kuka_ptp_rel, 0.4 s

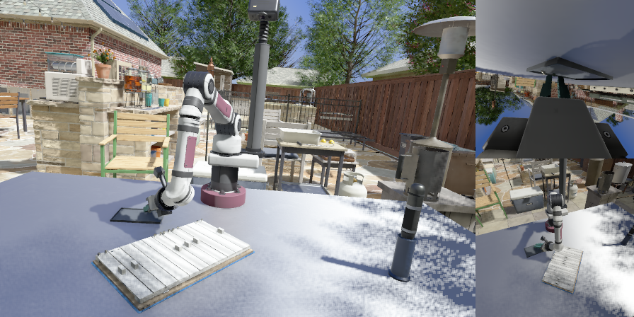R joints 15 61 107 -71 80 -33, 186 -221 21, -68 -53 -50, 62 -78 -1, 11. Camera 1064 57 396, -98 -1 -21, -3 100 7

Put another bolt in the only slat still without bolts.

PTP_REL {A1 1.30, A2 0.57, A3 -2.53, A4 1.56, A5 2.10, A6 -2.02}
